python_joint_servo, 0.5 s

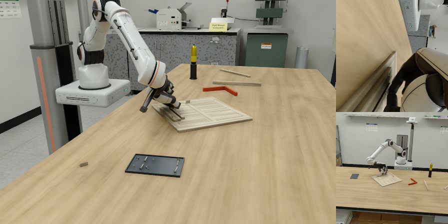R joints 42 48 76 -10 129 103, 559 -214 791, 49 59 -64, -79 62 -4, 0, tips 24 56 154, 27 74 156, 9 63 97, -14 58 86, -31 57 78. Torso joints 380. Base. Camera 857 -1277 1167, -28 90 -34, 96 29 -1
arm.servo_j([0.734, 0.839, 1.325, -0.177, 2.247, 1.804])
arm.gripper.move(0.000)
arm.move_thumb(0.024, 0.056, 0.154)
arm.move_index(0.027, 0.074, 0.156)
arm.move_middle(0.009, 0.063, 0.097)
arm.move_ring(-0.014, 0.058, 0.086)
arm.move_little(-0.031, 0.057, 0.078)
torso.move(0.380)
base.move(0.000, 0.000, 0.000)

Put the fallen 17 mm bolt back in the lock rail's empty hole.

arm.servo_j([0.736, 0.840, 1.325, -0.177, 2.250, 1.800])
arm.move_thumb(0.024, 0.055, 0.154)
arm.move_index(0.026, 0.078, 0.156)
arm.move_middle(0.010, 0.062, 0.100)
arm.move_ring(-0.014, 0.058, 0.089)
arm.move_little(-0.031, 0.056, 0.081)
